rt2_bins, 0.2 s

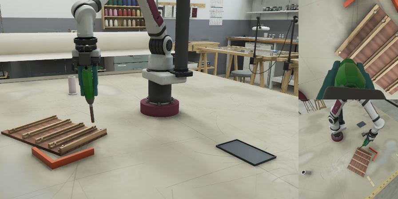R 353 175 163, -4 -9 -100, 91 -42 0, 29. Camera 574 1058 379, -43 -87 -26, -90 44 0

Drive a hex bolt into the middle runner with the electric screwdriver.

0 128 128 128 128 128 128 255
